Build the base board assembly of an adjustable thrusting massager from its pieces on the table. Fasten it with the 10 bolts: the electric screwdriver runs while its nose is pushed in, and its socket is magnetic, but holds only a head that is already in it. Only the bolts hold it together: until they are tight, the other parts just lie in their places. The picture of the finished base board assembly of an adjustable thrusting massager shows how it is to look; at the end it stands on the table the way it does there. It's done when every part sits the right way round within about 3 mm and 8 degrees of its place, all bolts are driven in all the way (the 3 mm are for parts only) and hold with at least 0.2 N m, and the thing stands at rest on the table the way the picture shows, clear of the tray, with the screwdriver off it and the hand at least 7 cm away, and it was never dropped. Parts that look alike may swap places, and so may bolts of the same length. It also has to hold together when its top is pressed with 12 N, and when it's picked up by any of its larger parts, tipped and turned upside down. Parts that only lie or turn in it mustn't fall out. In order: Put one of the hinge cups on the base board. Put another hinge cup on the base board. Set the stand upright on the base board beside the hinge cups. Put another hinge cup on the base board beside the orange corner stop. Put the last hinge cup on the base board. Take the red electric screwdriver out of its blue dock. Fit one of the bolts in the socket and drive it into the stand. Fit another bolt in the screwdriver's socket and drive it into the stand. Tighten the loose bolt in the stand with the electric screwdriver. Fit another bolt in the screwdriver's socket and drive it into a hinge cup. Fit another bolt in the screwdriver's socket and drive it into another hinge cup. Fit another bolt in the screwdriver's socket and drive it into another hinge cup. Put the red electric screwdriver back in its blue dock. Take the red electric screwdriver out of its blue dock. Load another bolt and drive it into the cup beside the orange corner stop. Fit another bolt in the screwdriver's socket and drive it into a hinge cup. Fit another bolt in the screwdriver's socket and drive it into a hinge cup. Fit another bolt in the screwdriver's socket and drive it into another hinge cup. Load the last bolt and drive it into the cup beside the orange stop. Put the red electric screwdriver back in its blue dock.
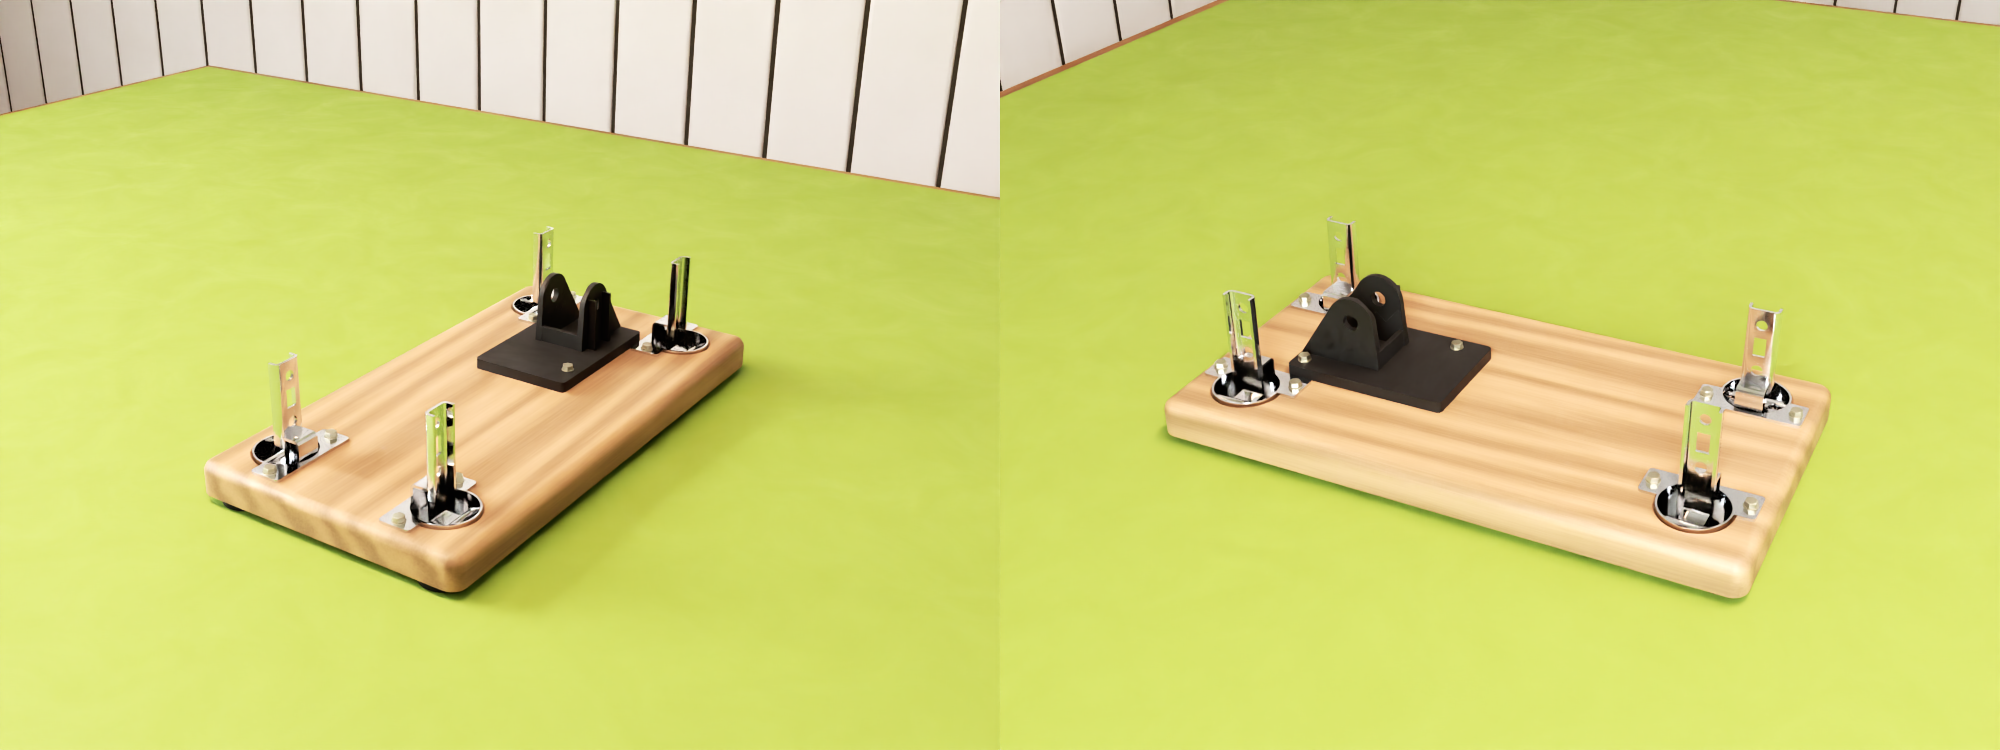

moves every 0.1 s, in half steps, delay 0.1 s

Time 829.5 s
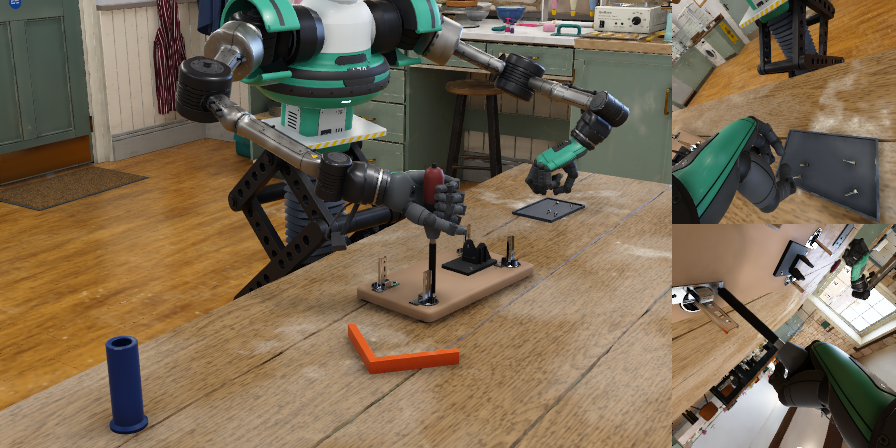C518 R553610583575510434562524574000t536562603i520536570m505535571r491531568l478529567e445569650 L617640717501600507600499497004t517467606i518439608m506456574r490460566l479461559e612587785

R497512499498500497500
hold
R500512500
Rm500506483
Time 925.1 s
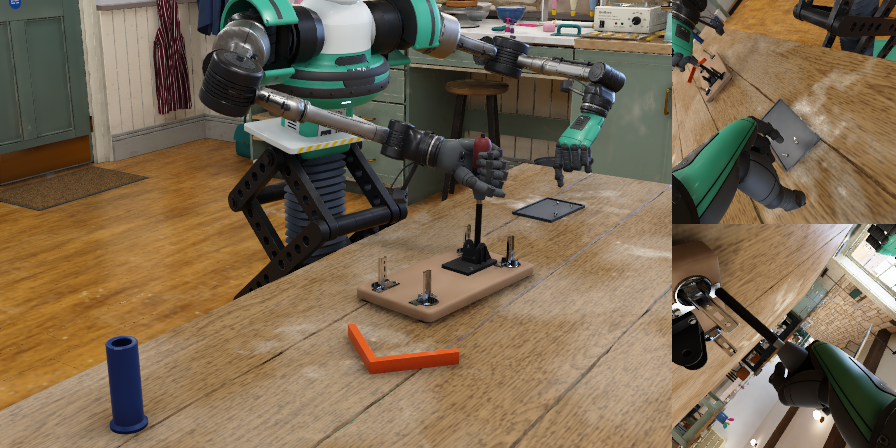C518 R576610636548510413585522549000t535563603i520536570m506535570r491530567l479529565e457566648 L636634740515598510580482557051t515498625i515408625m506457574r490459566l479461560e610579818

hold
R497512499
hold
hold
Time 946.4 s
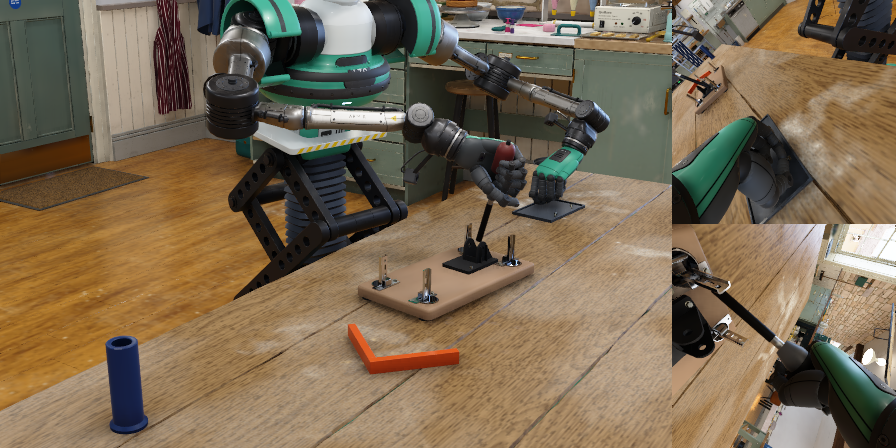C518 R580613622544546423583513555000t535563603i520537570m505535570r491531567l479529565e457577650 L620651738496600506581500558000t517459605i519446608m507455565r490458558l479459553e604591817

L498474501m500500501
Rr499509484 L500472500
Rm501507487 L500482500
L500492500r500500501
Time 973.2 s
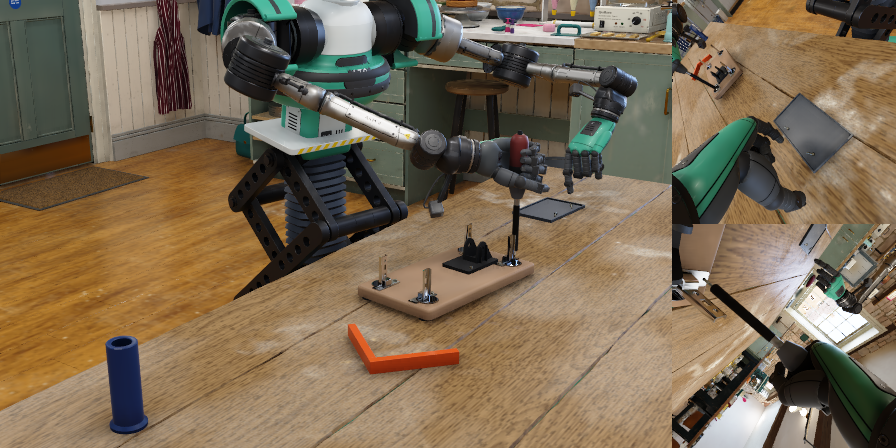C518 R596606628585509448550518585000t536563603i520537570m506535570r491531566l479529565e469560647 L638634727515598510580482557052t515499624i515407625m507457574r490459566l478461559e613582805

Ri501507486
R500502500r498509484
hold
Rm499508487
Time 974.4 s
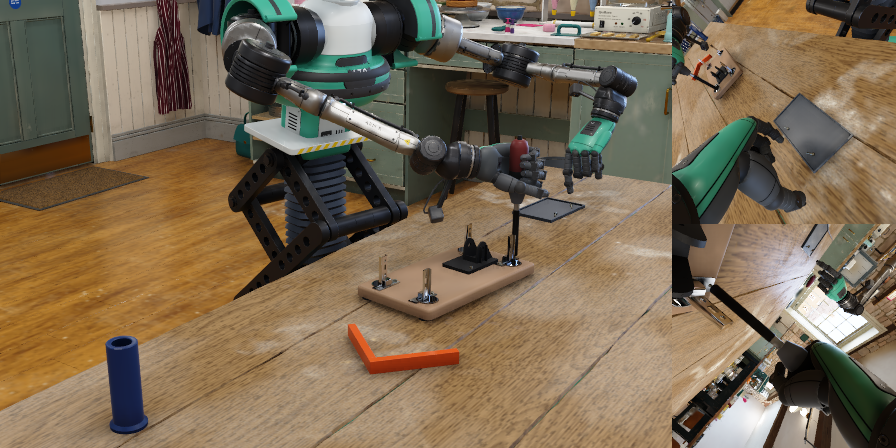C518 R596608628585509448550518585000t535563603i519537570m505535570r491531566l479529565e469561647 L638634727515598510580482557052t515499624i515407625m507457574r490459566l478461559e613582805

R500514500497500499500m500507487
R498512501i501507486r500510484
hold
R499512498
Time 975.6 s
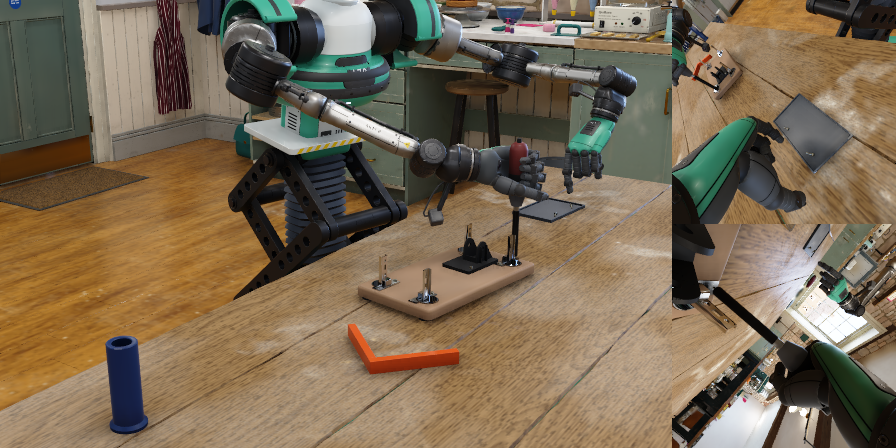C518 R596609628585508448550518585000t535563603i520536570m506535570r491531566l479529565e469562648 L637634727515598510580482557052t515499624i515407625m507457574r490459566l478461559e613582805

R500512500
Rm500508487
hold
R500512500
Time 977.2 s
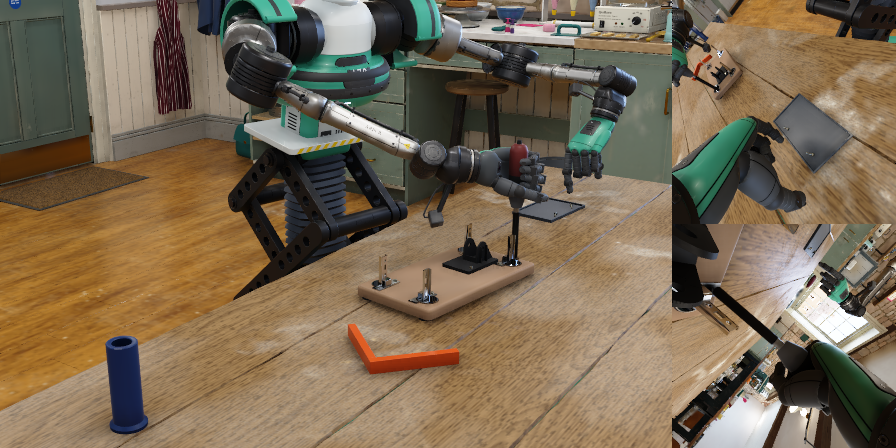C518 R596610628585508448550518585000t535563603i520537570m505535570r491531566l479529565e470563648 L637634727515598510580482557052t515499624i515407625m507457574r490459566l478461559e613582805

R499514498
Rm501507487l500510484
R500512500499500498500
R500512500500500500500
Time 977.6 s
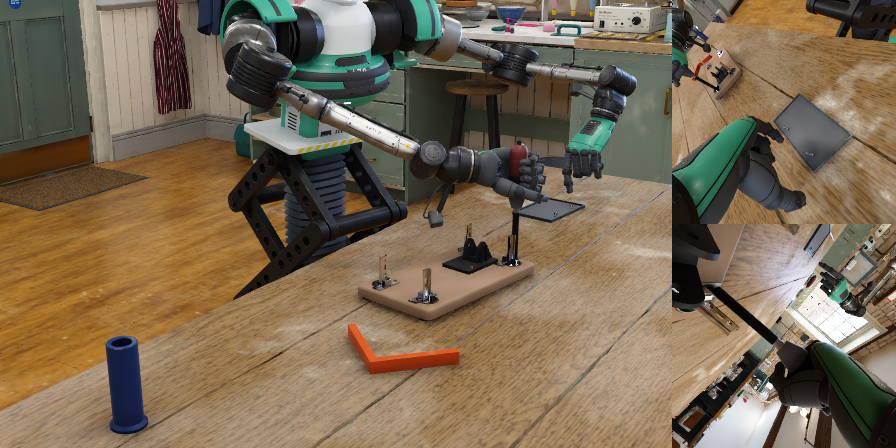C518 R596610628585508448550518585000t535563603i520537570m506535570r491531566l479529565e470563648 L637634727515598510580482557052t515499624i515407625m507457574r490459566l478461559e613582805

Ri501507487
R498512501
Rr499509484
R497514499
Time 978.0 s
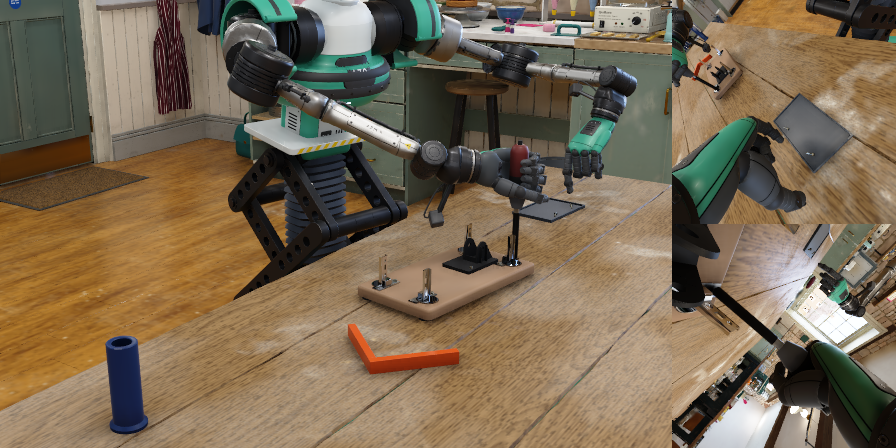C518 R596611628585509448550518585000t535563603i520537570m506535570r491531566l479529565e470562648 L637634727515598510580482557052t515499624i515407625m507457574r490459566l478461559e613582805

hold
hold
Rl500510483
Rm500508487
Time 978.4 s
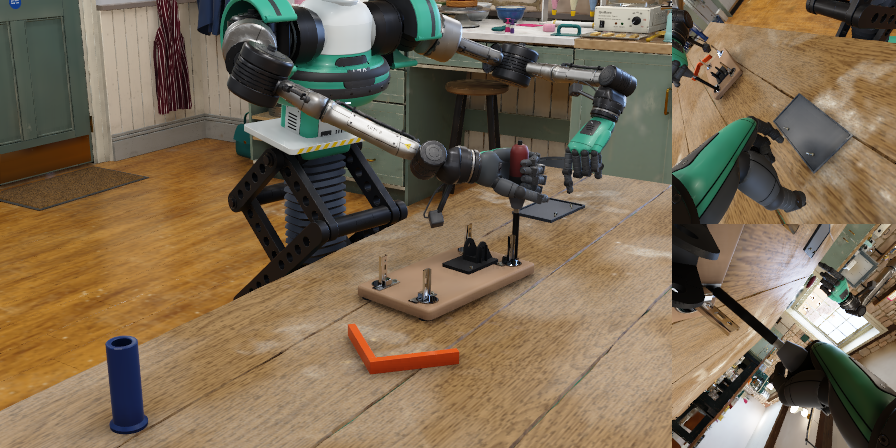C518 R596611628585509448550518585000t535563603i520537570m506535570r491531566l479529565e470562648 L637634727515598510580482557052t515499624i515407625m507457574r490459566l478461559e613582805

hold
Re461618520
hold
R493514492500506500500i501508486
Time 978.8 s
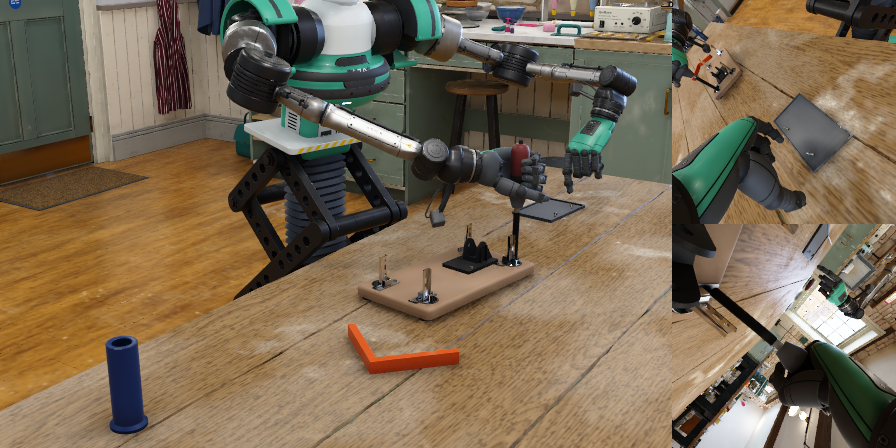C518 R597610629587509451547519586000t535563603i520536570m505535570r491531566l479529565e469565648 L637634727515598510580482557052t515499624i515407625m507457574r490459566l478461559e613582805

hold
hold
hold
R502512495505500502500
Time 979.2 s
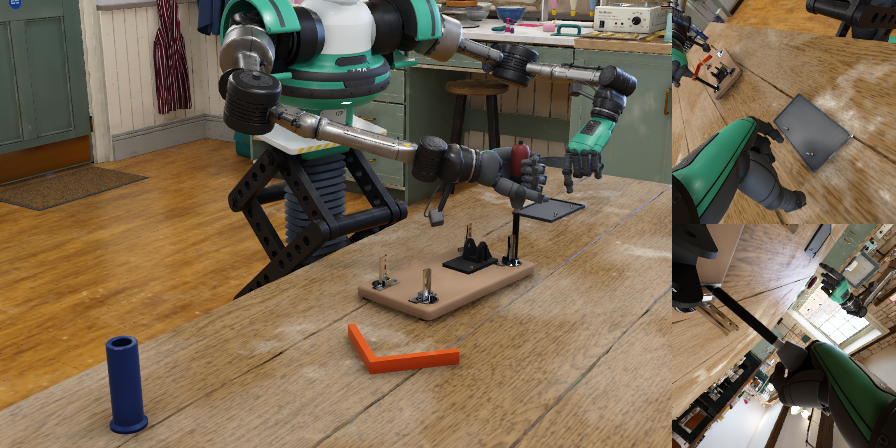C518 R596611628585509448550519585000t535563603i520537570m506535570r491531566l479529565e466575650 L638634727515598510580482557052t515499624i515407625m507457574r490459566l478461559e613582805

R509508488510500506500
R515508482515500510500
R518514478518500515500
R518518476521500516500l499510484
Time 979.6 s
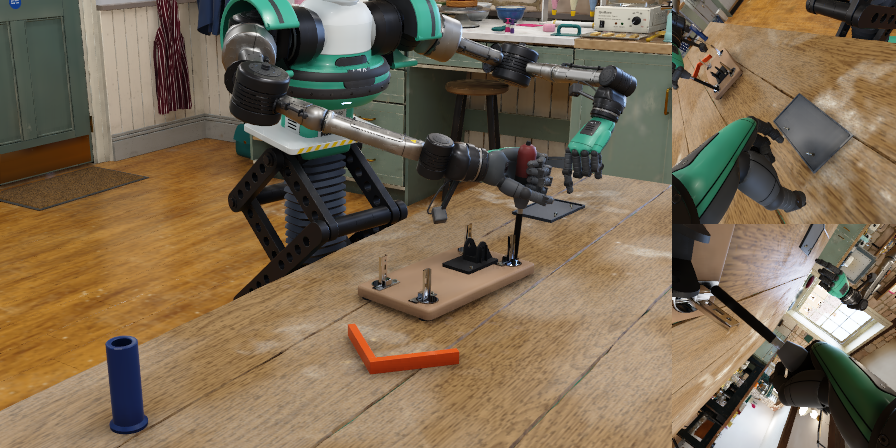C518 R599611625584519449549514586000t535563603i520537570m506535570r491531566l479529565e469571649 L637634727515598510580482557052t515499624i515407625m507457574r490459566l478461559e613582805

R519522473522502518500
R519522473522502518500
R517520477519500517500
R511516482513500511500
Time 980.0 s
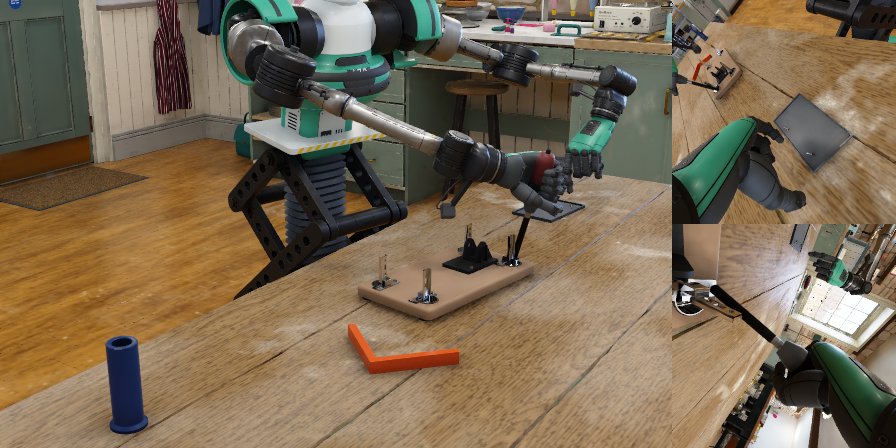C518 R603616620580537454548507588000t535563603i520537570m506535570r491531566l479529565e481564650 L638634727515598510580482557052t515499624i515407625m507457574r490459566l478461559e613582805

R506510490507500505500
R502502495
R502492495500500500500
R503482494m499507487
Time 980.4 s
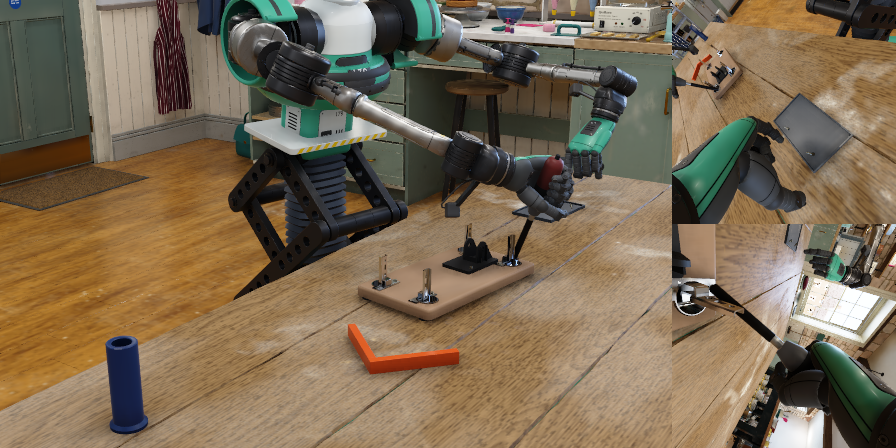C518 R604617618579544456547503588000t535563603i520537570m506535570r491531566l479529565e486563652 L638634727515598510580482557052t515499624i515407625m507457574r490459566l478461559e613582805

R507470492l500510483
R506474494498500501500
hold
hold
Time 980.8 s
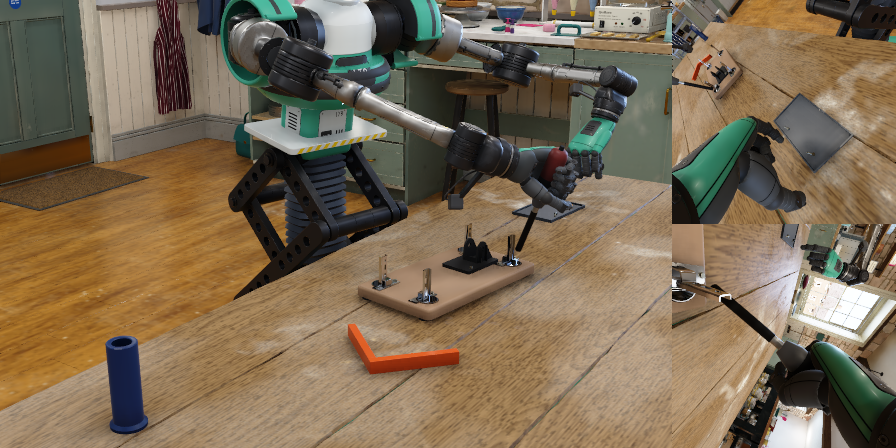C518 R605613617579543456548504588000t535563603i520537570m505535570r491531566l479529565e487561652 L638634727515598510580482557052t515499624i515407625m507457574r490459566l478461559e613582805

hold
hold
Rm500507487
Rl499510483
hold
hold
hold
hold
hold
Rm501508487r500509484
hold
hold
hold
hold
hold
Rm500508487
hold
Rr499509484
Rm499508487
hold
hold
Ri501507486
hold
hold
hold
Rl500510483
hold
Rm500508488
hold
hold
Rr499509485
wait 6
Ri501507487
hold
Rl499510484
hold
hold
hold
Rm501508487
hold
hold
hold
hold
Rm500508488
hold
hold
hold
hold
Rm499508487
L506504510500498500500
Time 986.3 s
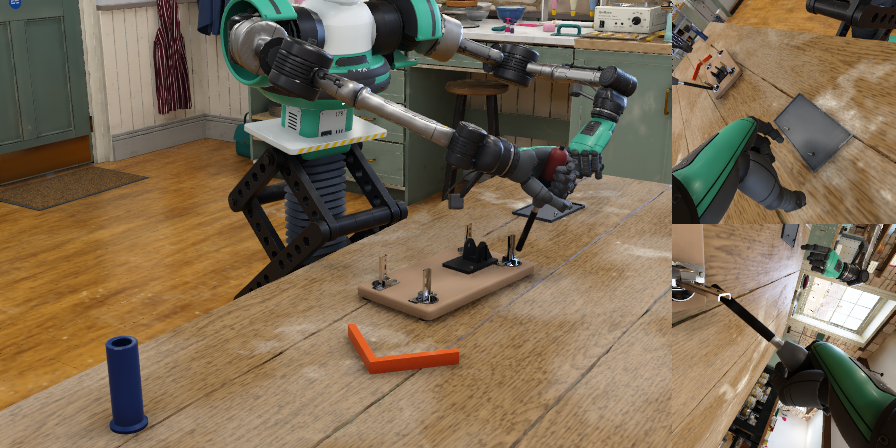C518 R605613617579543455548504588000t535563603i520537570m506535570r491531566l479529565e487561652 L638634727515598510580482557052t515499624i515407625m507457574r490459566l478461559e613582805

L515510526500494500500
L520516539500490500500
L523518544500488500500
L520522539500488500500
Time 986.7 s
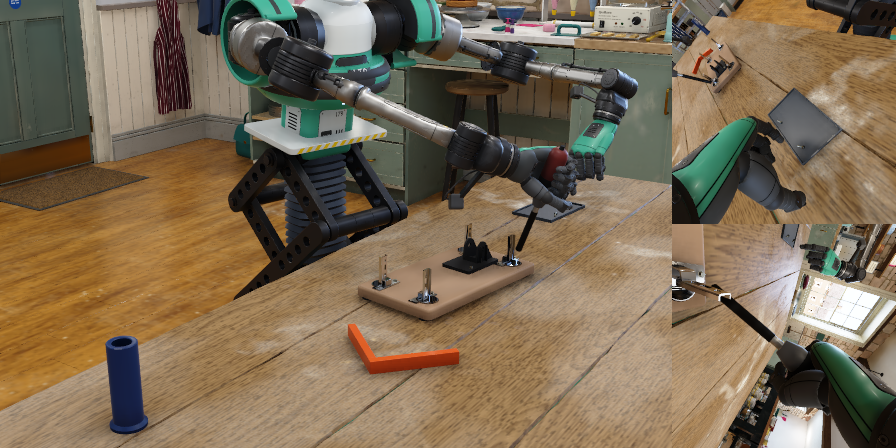C518 R605613617579543456547504588000t535563603i520537570m505535570r491531566l479529565e488561652 L641636732514598511577482561052t515499624i515407625m507457574r490459566l478461559e612581808

Rl500510483 L514526529500492500500
L507526517
Ri501508487 L504522507
Rr498509485 L499516503
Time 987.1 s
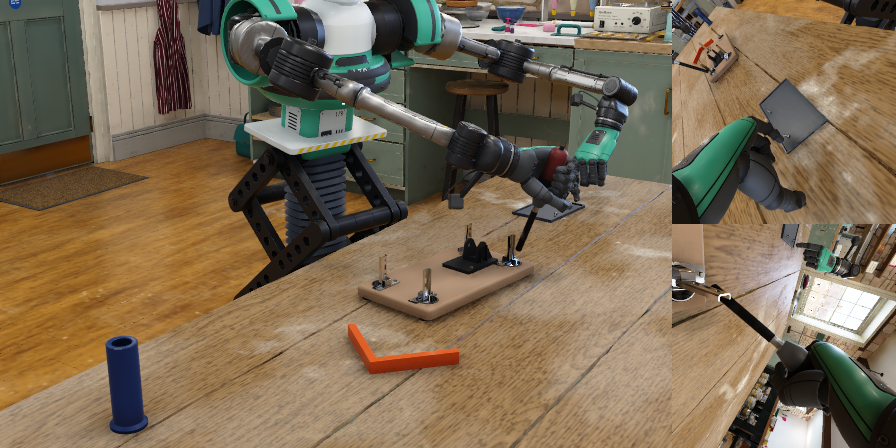C518 R605613617579543455548504588000t535563603i520537570m505535570r491531566l479529564e488561652 L644642738513598512574482565052t515499624i515407625m507457574r490459566l478461559e611581812

Rm500508488 L495512503
L493506504e500492509
L492502507
L490500506
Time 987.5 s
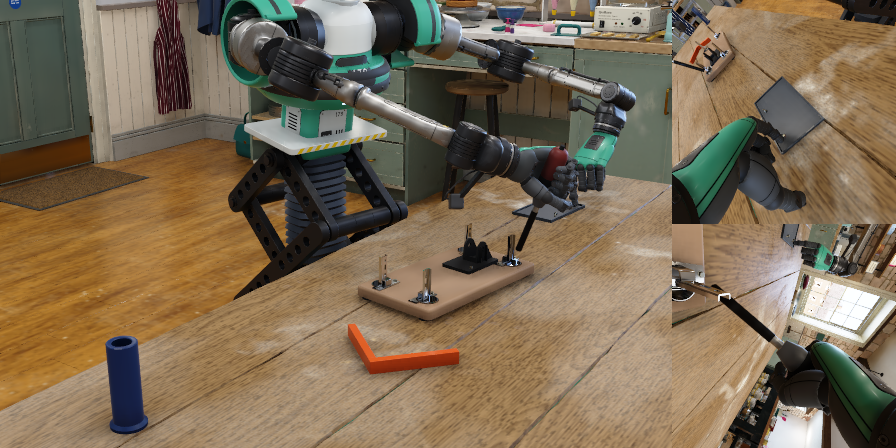C518 R605613617579543456547504588000t535563603i520537570m505535570r490531566l479529564e487561652 L643644738514598512574482565052t515499624i515407625m507457574r490459566l478461559e611581813

Rr499510485 L487500505500498500500
L488498502
L488498502
L489496501
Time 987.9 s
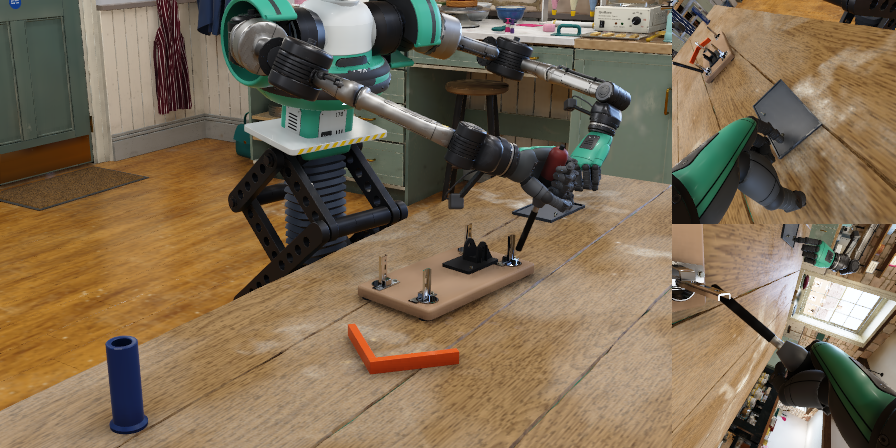C518 R605613617579543455548504588000t535563603i520537570m505535570r491531566l479529564e487561652 L640644739514598512574482565052t515499624i515407625m507457574r490459566l478461559e611580815

Rm501508487 L490490499t500499500
Rr499510485l499510484 L494478497t500496498i500506494
L496466493t500491492i500512486
L493470488498500505500t501487483i501512483
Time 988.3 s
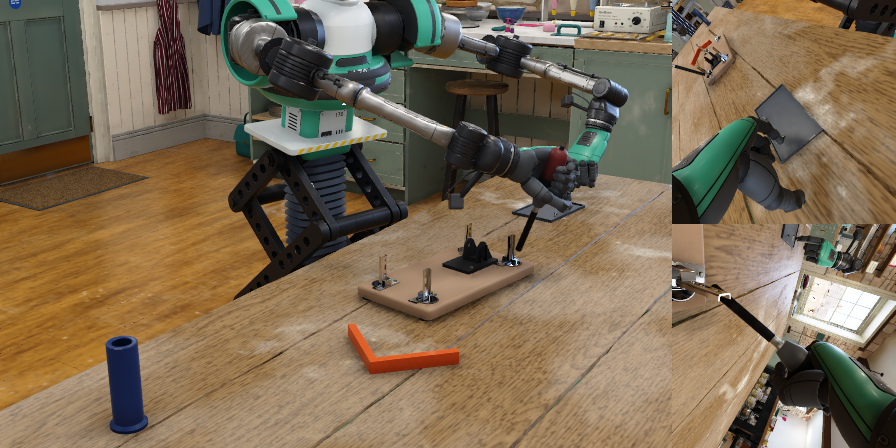C518 R605613617579543455548504588000t535563603i520537570m506535570r491531566l479529565e487561652 L639641739514598512574482565046t515495623i515413622m507457574r490459566l478461559e611578816

L489486481496500509500i501510489
Rm500508487 L487498477495500512500t500491491i501510496
L485500474495500512500t500490497i501510499
Rr500510485 L485502474497500511500t501490499i502512500
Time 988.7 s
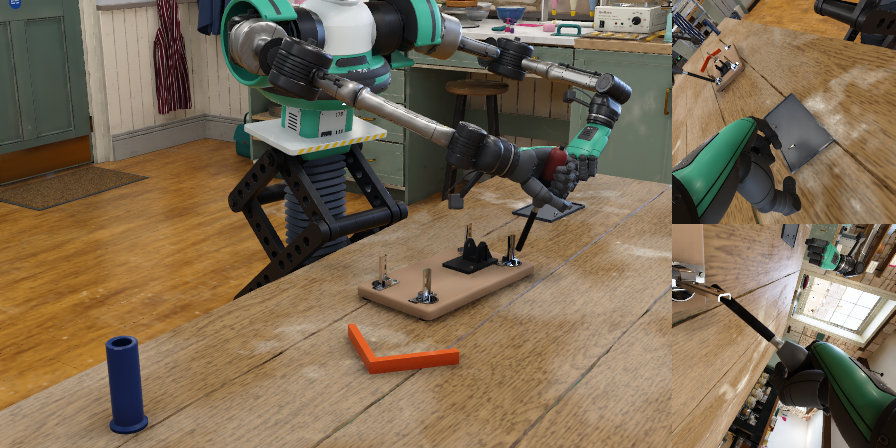C518 R605613617579543455548504588000t535563603i520537570m506535570r491531566l479529565e487561652 L636639734507599509575489566024t516481607i517428608m507457574r490459566l478461559e611580814

L485504474497500511500t501491499i501505500
L486504476495500512500t501494500i501505500
L487502477494500510500t500495500i500503500
Rm499508487 L488500484497500506500t500503500i500504499
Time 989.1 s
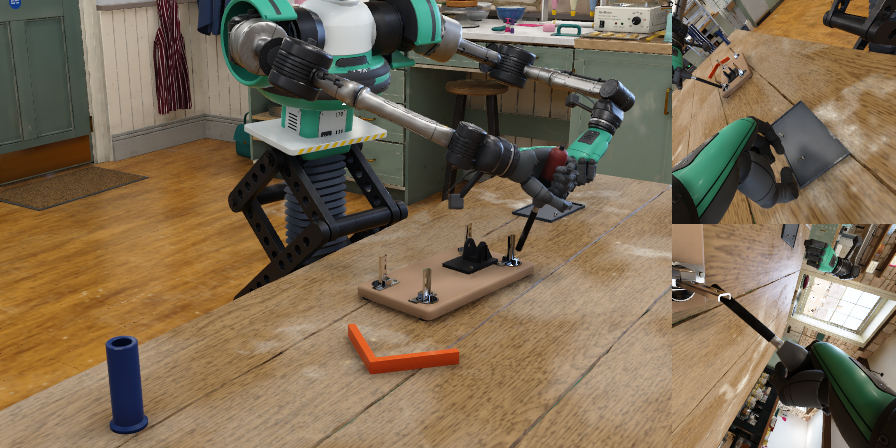C518 R605613617579543455548504588000t535563603i520537570m506535570r491531566l479529565e487561652 L633639729498600506575497566008t517470607i518437608m507457574r490459566l478461559e611583809

Lt500496497i501510496m500500498r500500498l501500498
Rr499509485 Lt501487493i503515491m500500497r500500497
Lt502482492i503515491m500500497r500500497l501500497
Lt500502502i498491504m500500502r500500502l500500502
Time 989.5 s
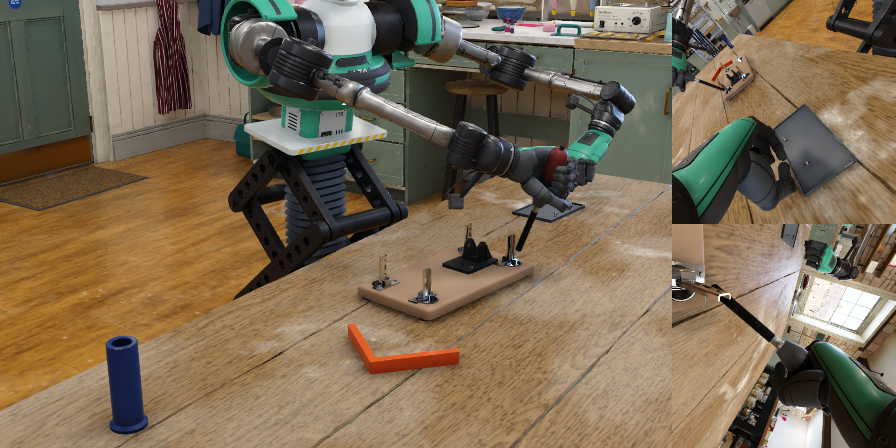C518 R605613617579543455548504588000t535563603i520537570m505535570r491531566l479529565e487561652 L632639727496600506575499566000t518462602i520450602m507457572r490460564l479461557e611584808

Lr500500502l500500502
Lr500500502
Lt500503502i499497502r500500501l500500501
Rl500510483
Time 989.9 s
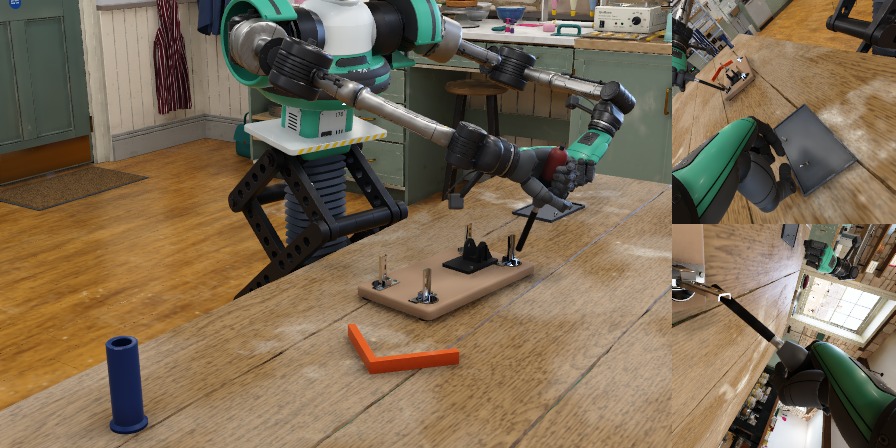C518 R605613617579543455548504588000t535563603i520537570m505535570r491531566l479529565e487561652 L632639727497600506575499566004t518467606i518439608m507457574r490460566l479461559e611584808

Rm500508487r499509485
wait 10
Rl499510484
hold
hold
Rm501508487
hold
Rl500510484
hold
hold
hold
Rm500508487r498509485
hold
hold
Rm499508487
L499508503
Rr499510485l499510484 L497522506
L493534508501502502500
L494538510
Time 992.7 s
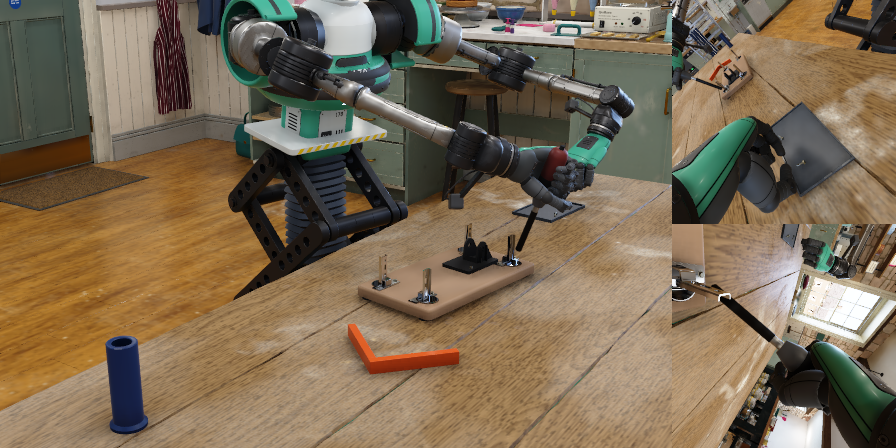C518 R605613617579543455548504588000t535563603i520537570m505535570r491531566l479529565e487561652 L632643728496600506575499566004t518467606i518439608m507457574r490460566l479461560e611585808

L495536507500502500500
L496528505
Rm500508487 L496518500
hold
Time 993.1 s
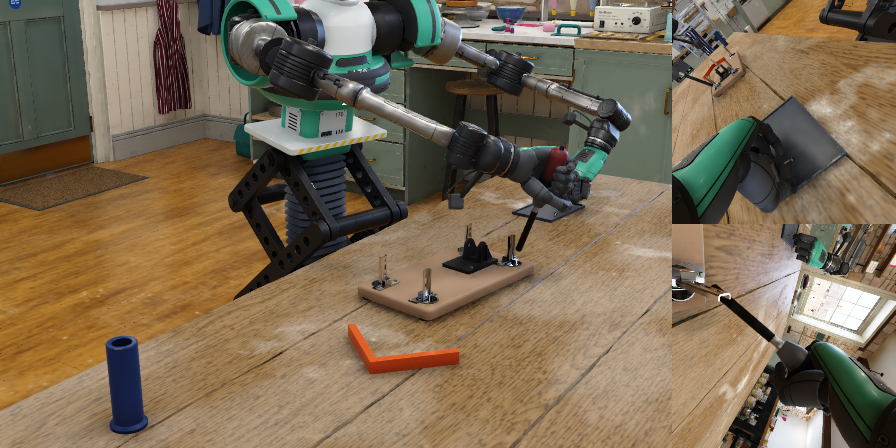C518 R605613617579543455548504588000t535563603i520537570m505535570r491531566l479529565e487561652 L631650729496600506576499565004t518467606i518439608m507457574r490460566l479461560e610587808

Rr500510485
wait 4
L501500502
L501504502
Rm501508487 L500504500
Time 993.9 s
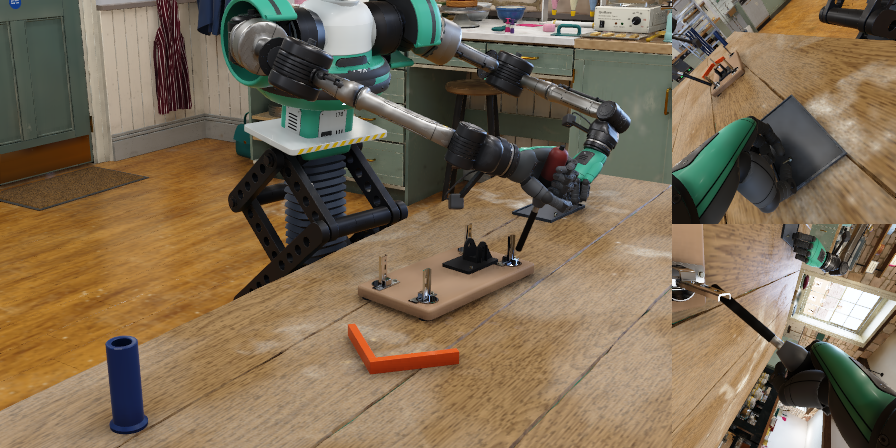C518 R605613617579543455548504588000t535563603i520537570m505535570r491531566l479529565e487561652 L631650729496600506576499565004t518467606i518439608m507457574r490460566l479461560e610588808

L500504500
Rr499509485 L500504500
L500504500
L500498500
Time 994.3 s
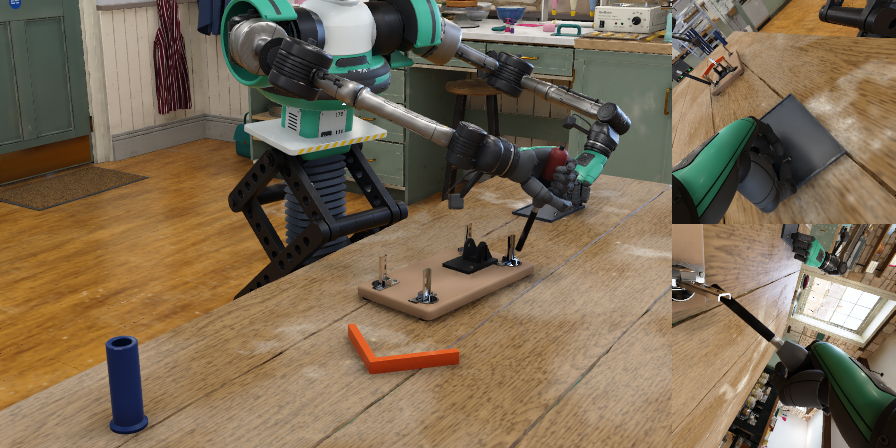C518 R605613617579543455548504588000t535563603i520537570m506535570r491531566l479529565e487561652 L631651729496600506576499565004t518467606i518439608m507457574r490460566l479461560e610588807

Rm500508487l500510483 Li500499500
hold
hold
hold
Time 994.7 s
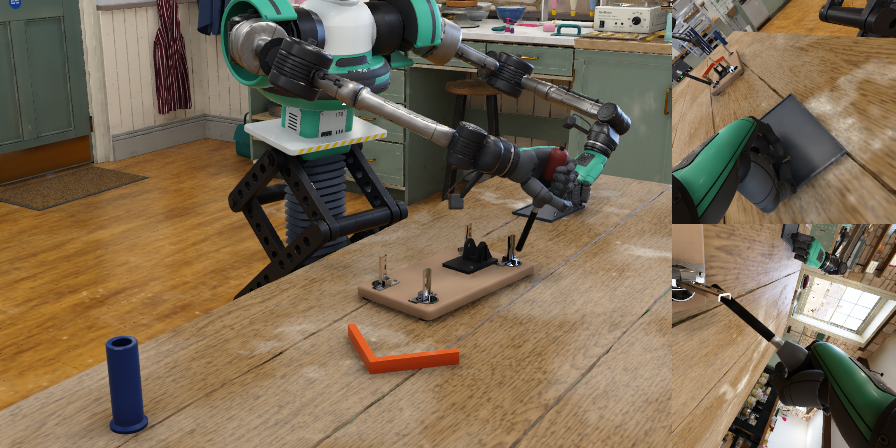C518 R605613617579543455548504588000t535563603i520537570m506535570r491531566l479529564e487561652 L631651729496600506576499565005t518467606i518439608m507457574r490460566l479461560e610588807

Rm499508487
Rr498510485
Lt500499500
Li500501500
Lt500496499i500503499m500500498r500500498l500500498
L499500503m500500497r500500497l500500497
Rl499510484 Lt500497499i500503499m500500497r500500497
Rr499510485 L500500500t500498499i500502499m500500497r500500497l501500497
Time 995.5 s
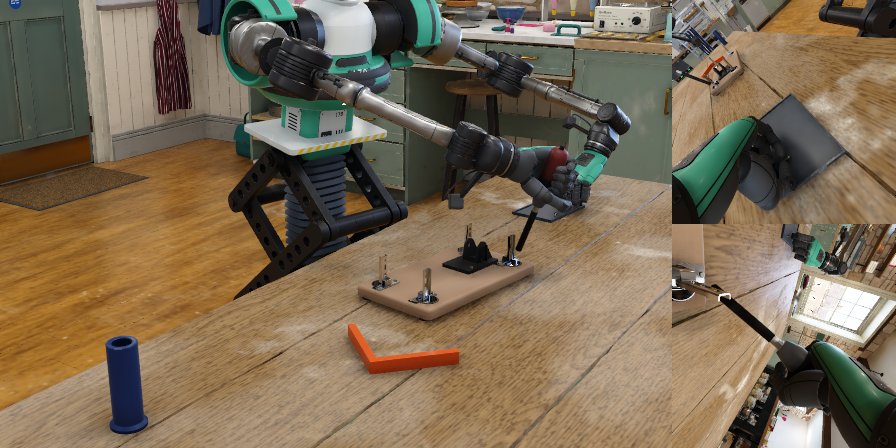C518 R605613617579543455548504588000t535563603i520537570m505535570r491531566l479529564e487561652 L631651729496600506576499565000t518464606i518441607m507457572r490460564l479461557e610588807

Lm500500497r500500497
Rm500508487 Li500502500m500500497r500500497l501499498
Lt500499500m500500497r500500497l500499498
Lt500498500m500500497r500499498
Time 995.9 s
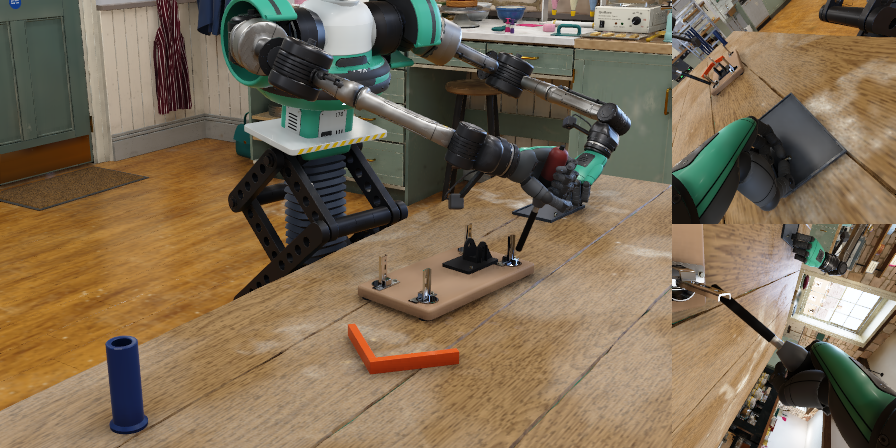C518 R605613617579543455548504588000t535563603i520537570m505535570r491531566l479529565e487561652 L631651729496600506576499565000t518462605i519444606m507457568r490460560l479460554e610588807

L498500501i500501500m500499498r500499498l500499498
Li500501500l500499499
Rr500510485 Lt500498500i500502500m500499499r499499499
L501500502
Rm501508487 Li500502500
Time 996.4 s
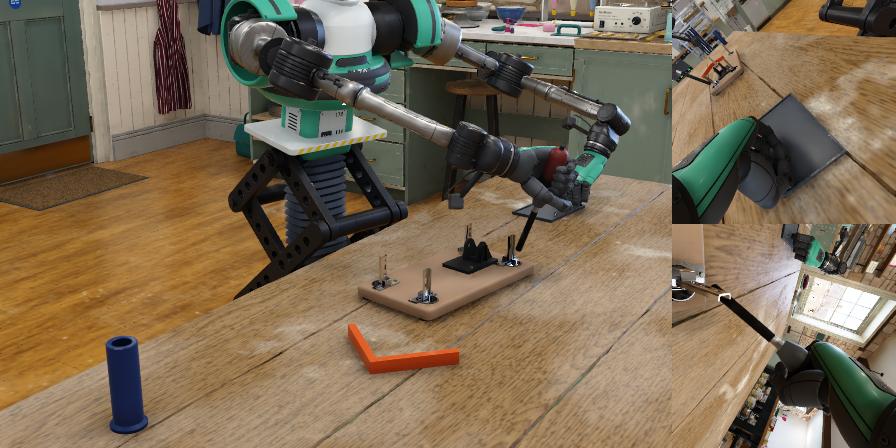C518 R605613617579543455548504588000t535563603i520537570m505535570r491531566l479529565e487561652 L631652729496600506576499565000t518460605i519445607m507456565r490458558l479459552e610588807

L500502500t500498499
Li500502499
L500500500t500497499
hold
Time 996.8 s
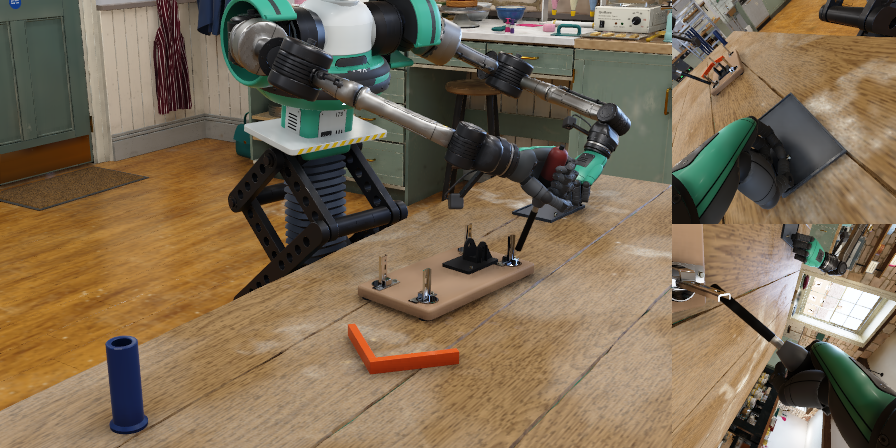C518 R605613617579543455548504588000t535563603i520537570m506535570r491531566l479529565e487561652 L631652729496600506576499565000t518460605i519446607m507455565r490458558l479459552e609588807

Rr499510485
Rm500508487
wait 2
Rm499508487 L498500501r500499499
Rr498509485 Lt500498499
L500498500
L500494500i500502500r500500501
